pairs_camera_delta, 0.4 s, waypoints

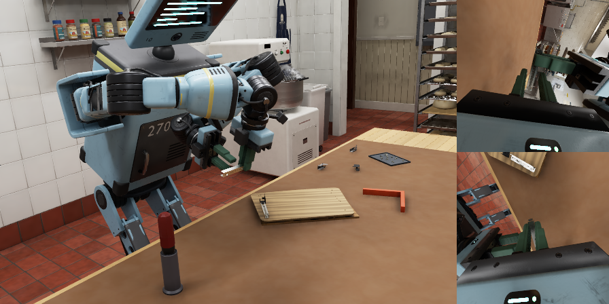R 44 32 1153, -15 84 53, 64 49 -59, 10. L 4 34 1155, 64 49 -60, 15 -84 -52, 25. Base. Camera 1352, -6 -96 -29

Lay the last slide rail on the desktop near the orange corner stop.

R: position x=+0 y=+0 z=+0 grip=-10 | L: position x=+9 y=+5 z=-8 | base forward=+0 left=+0 turn_left=+0.0
